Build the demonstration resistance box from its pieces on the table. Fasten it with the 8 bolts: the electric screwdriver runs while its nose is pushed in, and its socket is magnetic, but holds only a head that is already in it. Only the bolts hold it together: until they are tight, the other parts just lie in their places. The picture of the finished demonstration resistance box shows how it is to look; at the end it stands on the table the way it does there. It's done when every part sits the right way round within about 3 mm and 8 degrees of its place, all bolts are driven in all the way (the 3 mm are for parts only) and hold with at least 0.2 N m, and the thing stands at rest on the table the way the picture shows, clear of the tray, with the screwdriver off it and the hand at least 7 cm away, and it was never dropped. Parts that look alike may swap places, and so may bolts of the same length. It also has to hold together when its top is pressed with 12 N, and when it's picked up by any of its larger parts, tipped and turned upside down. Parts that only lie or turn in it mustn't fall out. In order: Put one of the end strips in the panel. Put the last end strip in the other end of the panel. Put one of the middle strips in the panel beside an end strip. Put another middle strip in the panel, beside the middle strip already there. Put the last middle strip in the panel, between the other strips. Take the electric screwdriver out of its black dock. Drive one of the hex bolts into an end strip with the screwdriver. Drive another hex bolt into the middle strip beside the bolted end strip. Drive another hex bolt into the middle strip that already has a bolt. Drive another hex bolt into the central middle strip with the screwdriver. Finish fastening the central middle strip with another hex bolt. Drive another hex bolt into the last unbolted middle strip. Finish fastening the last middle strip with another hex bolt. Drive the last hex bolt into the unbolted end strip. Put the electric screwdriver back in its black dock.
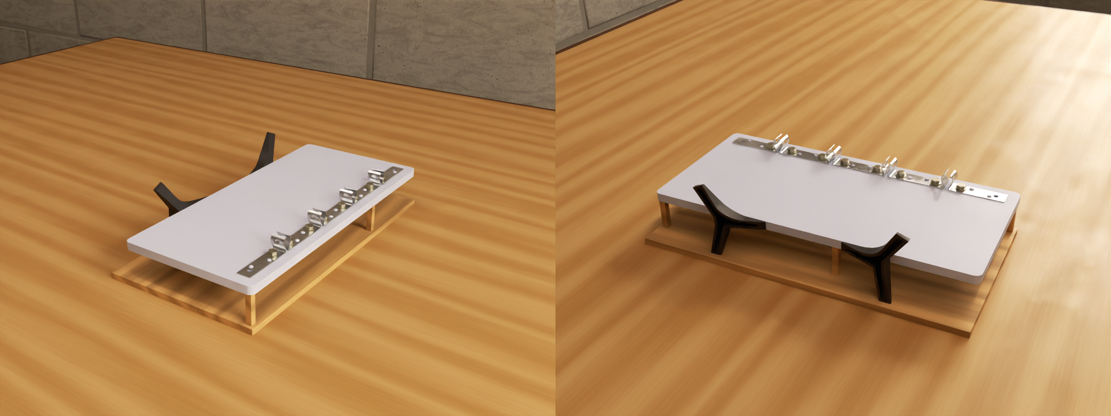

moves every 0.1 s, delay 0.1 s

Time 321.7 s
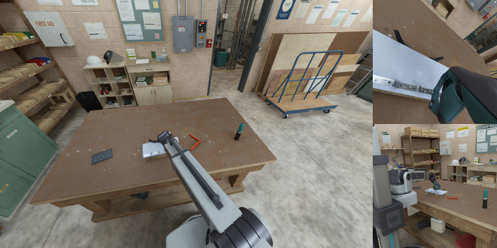C542 R461701400504599487497513599000t517541603i521552602m506535583r491531575l483531567e476643358

R500507504509481505500m501498496r500499496l501499496
R501509503508486503500m501499496r500499496l501499496
R501511503506490502500m500499496r500499496l501499496
R501512502503495502500t501505497m500499496r500499496l501500496
R501511502501498501500m500499496r500499496
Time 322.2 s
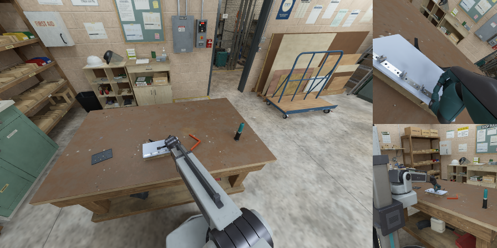C542 R461706402501600499473501596000t518541603i521551602m507533578r492529570l484530562e483650355

R501509501m500499496r500500496l500500498
R501506501m500499496r500500496l500500498
R501504501m500500497r500500496
R500503500m500500497l500501499
R500504500t501504498m500501498r500500497
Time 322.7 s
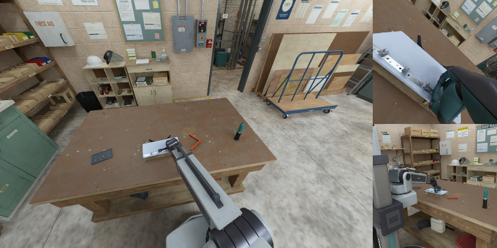C542 R461709402500600500473500596000t517542602i521552601m507532572r492529565l484530557e483652355

Ri500496498m500501498
hold
hold
hold
hold
hold
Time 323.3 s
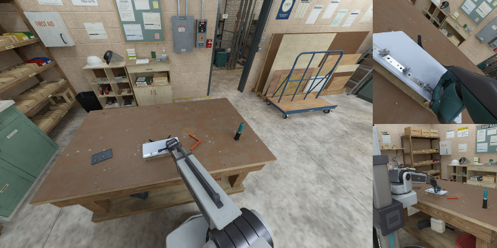C542 R460709402500600500473500596000t517542602i520551601m507533570r492529563l484531557e483653356

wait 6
R500503499
R500503498
R500503498
R501503499
R502503500
R503503501
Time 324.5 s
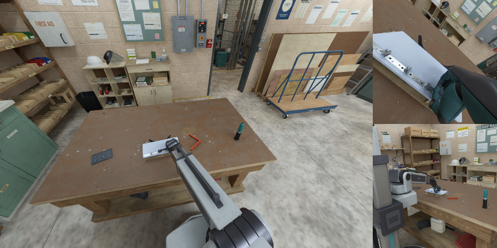C542 R461709401500600500473500596000t517542602i520551601m507533570r492529563l484531557e483653355

R503503502
R503503503
R501501503t501504499
R500501503
R500502503
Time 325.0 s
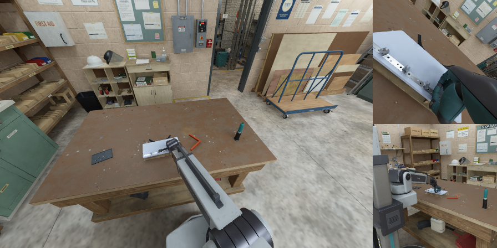C542 R461710402500600500473500596000t517542602i520551601m507533570r492529563l483531557e483653356

R499502502
R499502501
R499502500
R499502499
R499502497
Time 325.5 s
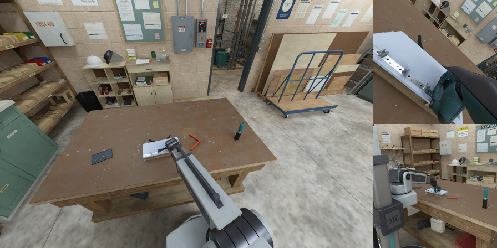C542 R460710403500600500473500596000t516543602i520551601m507533571r492529563l483531557e482653356

R500502496
R501501496
hold
R503501498
R504501499
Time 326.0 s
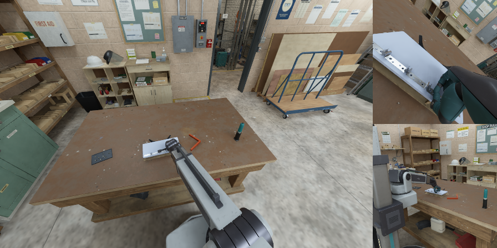C542 R460710401500600500473500596000t516544602i520550601m507533570r492529563l483531557e482653354

R504501500i501497498
R504501501t502503499i501496498
R504501502i500497498
R503502503i498496498
R501502505
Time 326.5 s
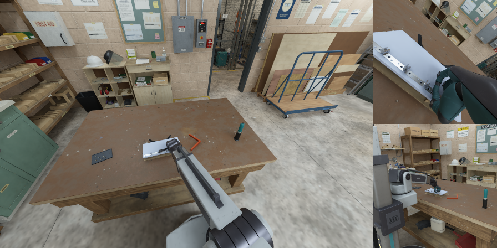C542 R461710402500600500473500596000t516543602i520551601m507533570r492529563l483531557e483653355

R501501505
R499502504
R498502502
R498502500
R498501499
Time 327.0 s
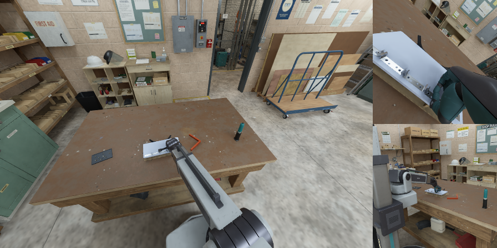C542 R460710403501600500473500596000t516543602i520550601m507533570r492529563l483531557e482653356

R501501497
R503501497
hold
hold
hold
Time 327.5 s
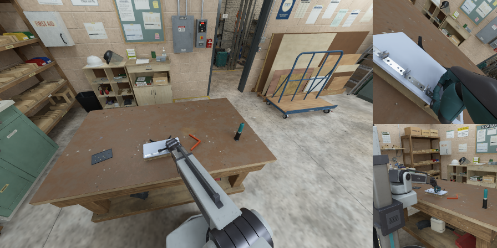C542 R460710402500600500473500596000t516543602i520551602m507533571r492529563l483531557e483653355

hold
hold
hold
hold
hold
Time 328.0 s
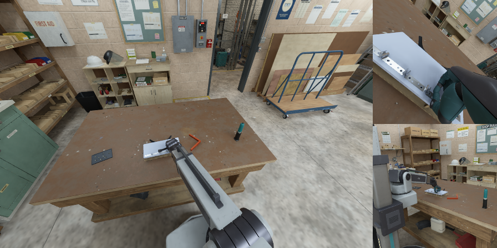C542 R460710402500600500473500596000t516543602i520551601m507533571r492529563l483531557e483653355

hold
hold
R501501499
R501499499
R501496500
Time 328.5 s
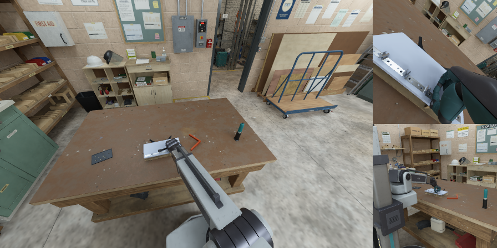C542 R461709402500600500473500596000t517543602i520551602m507533570r492529563l483531557e483652355

R501492501
R503486504
R505480508
R507477511
R508476512
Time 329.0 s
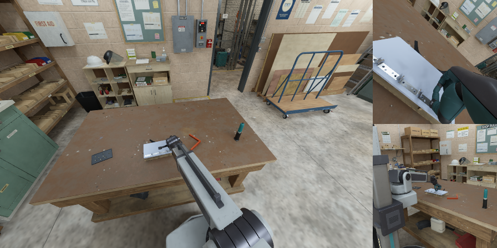C542 R463700405500600500473500596000t517543603i520551602m507533570r492529563l483531557e484646357

R507480511
R506486509
R504492506
hold
hold
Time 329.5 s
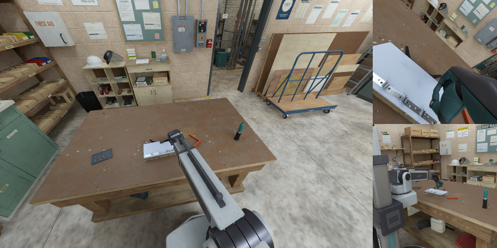C542 R464694408500600500473500596000t517543603i520551602m507533570r492529563l483531557e486640360

hold
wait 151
R502497502
R505494503500501499500
R513492507501501496500
R521492512501501493500
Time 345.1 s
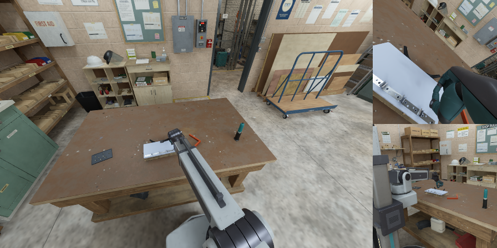C542 R468692410504600501474501596000t517543603i520551602m507533570r492529563l484531557e487638361

R530493516502502490500
R538495519502503488500
R542497520502503487500
R544499520503503486500
R545499520503502485500
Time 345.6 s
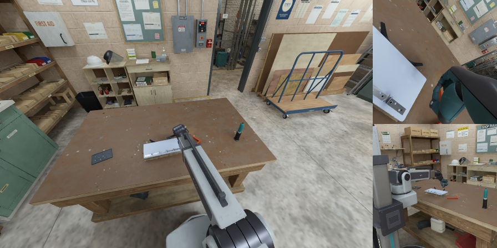C542 R490690420527596504479502598000t517543603i520551602m507533570r492529563l484531557e493637367

R546498519502503485500
R546498517501503485500
R546499516501503485500
R547499516501503484500
R547500515501503484500
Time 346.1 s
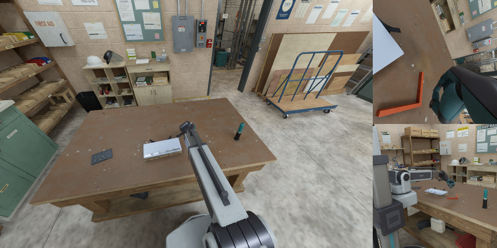C542 R513688428549587504484505599000t517543603i520551602m507533570r492529563l484531557e502638375

R548499514501502484500
R548498513501502484500
R548498511500503484500
R549500510500503484500
R548500510500502484500
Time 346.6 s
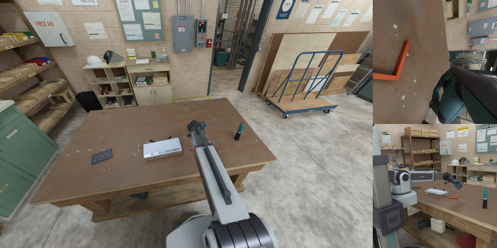C542 R542687434573568501491508599000t517543603i520551602m507533570r492529563l484531557e513643382

R548500509500502483500
R548500508499503483500
R549501507499503483500
R549501506498503482500
R548500505498502482500
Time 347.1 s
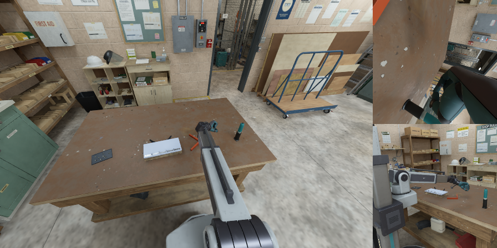C542 R569686438590542495500512599000t517543603i520551602m507533570r492529563l484531557e525651388

R549500504498502482500
R549500503498502482500
R543500503497502483500
R536500502497502485500
R526500501498502489500
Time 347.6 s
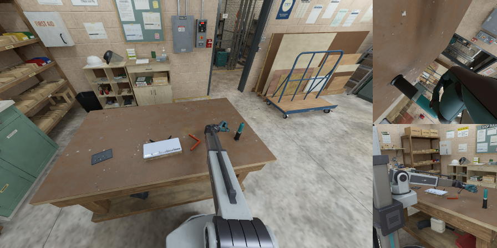C542 R590685438598516490507516599000t517543603i520551602m507533570r492529563l484531557e538661392

R515501500499501494500
R507501500500500497500
hold
R500500501
hold
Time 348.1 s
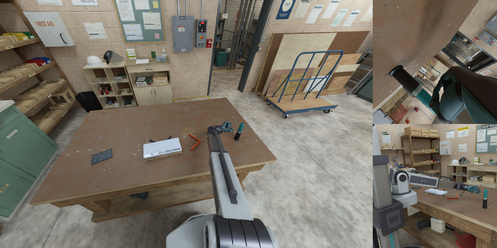C542 R594685438599511490509516598000t517543603i520551602m507533570r492529563l484531557e541664393

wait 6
Rt501503499i500499500m500500501
Rt501494507i498509511m499502510r500500503l500500501
Rt498477517i496529519m498514536r498506532l501499513
Rt498457519i499544517m497552551r496536556l496516539
Rt498456512i503542506m498562540r496570550l489549545
Rt501471504r498569525l489569526
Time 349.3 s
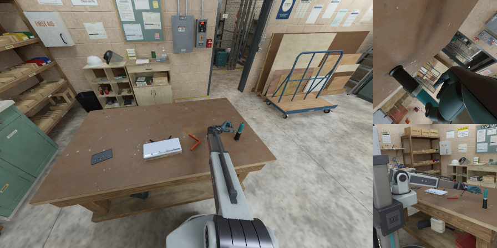C542 R594685438599511490509516598076t515500623i519597621m504585623r488576622l477559603e541664393

Ri503511497m501523502r499543503l493555504
Rt501493499m500514499r500516497l498523495
Rt499496499m500510499r500506498l500508496
Rl500504498
Rl500502499
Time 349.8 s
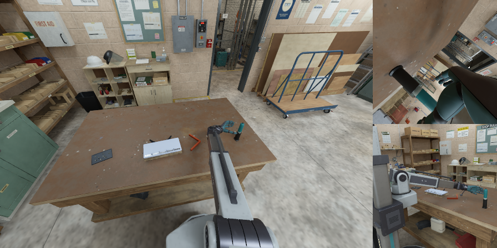C542 R594685438599511490509516598093t516490622i521603619m504605623r488605619l472600599e541664393

Rl499502499
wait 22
R501500500
R504500501
R508501501
R515502502
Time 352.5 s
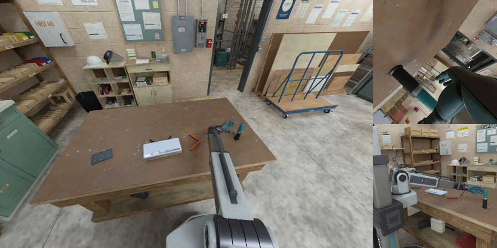C542 R596685439599511490509516598093t515490622i521603619m504605623r488605619l471602598e542664393

R522503502
R528503502
R531503503
R531503502
R529504501
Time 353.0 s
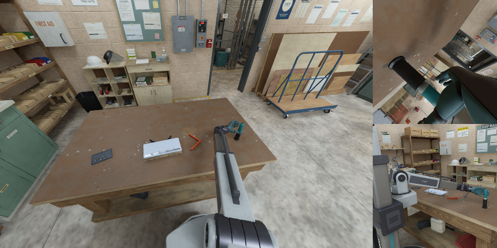C542 R612687439599511489509516598093t515490622i521603619m504605623r488605619l471602598e555665395

R525503500499500501500
R522502499
R518502498
R515502499
R511501500
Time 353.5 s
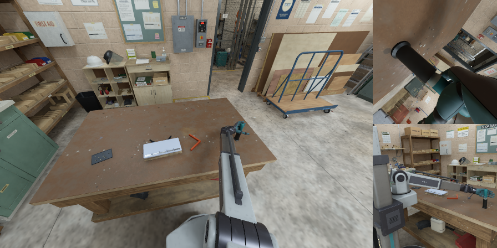C542 R622688439599511489509517598093t515490622i521603619m504605623r488605619l471602598e564666394

R508501500
R505500500
R503500500
hold
hold
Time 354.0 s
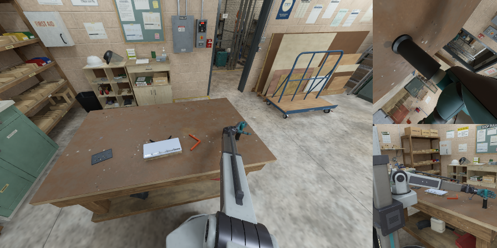C542 R624688439599511489509517598093t515490622i521603619m504605623r488605619l471602598e566666394

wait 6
Rt501504501i500491502m500497501
Rt508524502i500463501m500479501r500488503l501497502
Rt515552495i499439481m501444485r501458500l502475508
Rt516560485i499442460m501433461r503429473l506444498
Rt510545483i497466456m501449454r504436449l508437476
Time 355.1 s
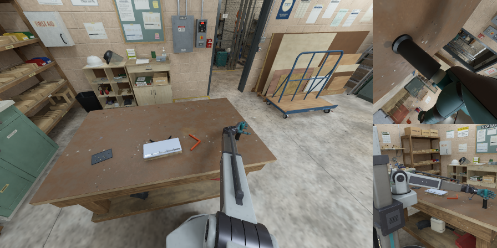C542 R624688439599511489509517598019t526525623i522553613m505565618r488578622l472587605e566666394

Rt505523488m500477465r503464451l509454463
Rt501515490i499496489l505481468
Rt498512492i500497494m500499493l501494483
Ri500498495r500500495l501499491
Rt498505497r500499496l502498493
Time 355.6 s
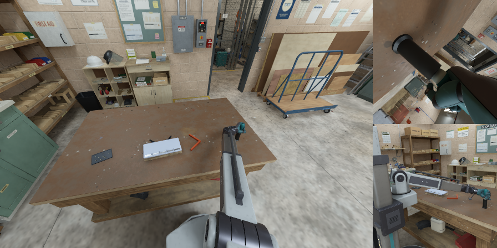C542 R624688439599511489509517598000t536558606i519535583m505529575r491526572l480530572e567666394

Rt499505497i500498495r500499495l502498492
Rt500506496i500498495r500500495l503498491
Rt499506496m500499499r500500495l503498490
Rt499507495r500500494l503498489
Rt499507495l503499489
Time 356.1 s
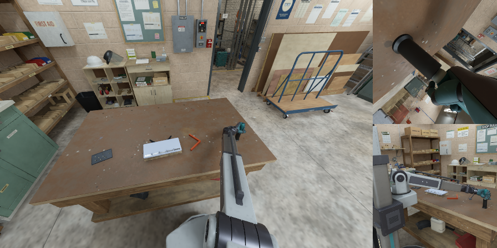C542 R624688439599511490509517598000t535562603i519534579m505529574r492526571l481529571e567666394

Rt499507495r500500494l503499489
Rt499507496r500500493l503499488
R500500501t498506496l503499487
Rt498506497
R500499500l503499486
R500497500r500501493l503500485
R500494501m500501500l503500484
R500490501r500501492
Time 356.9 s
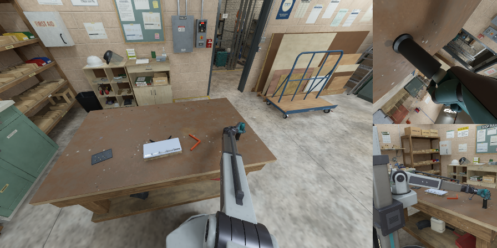C542 R624687439599511490509517598000t535566602i519534578m505529574r492526569l481529570e567666394

R501484500l503500483
R501479500
R500474500
R500468500t498505497l503500482
R500465500
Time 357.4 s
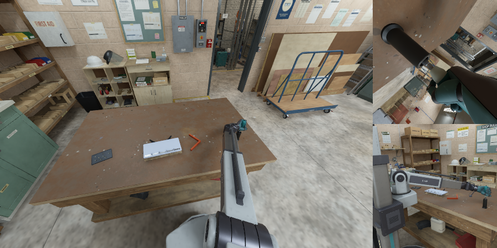C542 R625675438599511489509517598000t535566602i519534578m505529574r492526569l481529570e567655393

R500464500r500500492
R500467500
R500474500l503499481
R500482501
R500490501
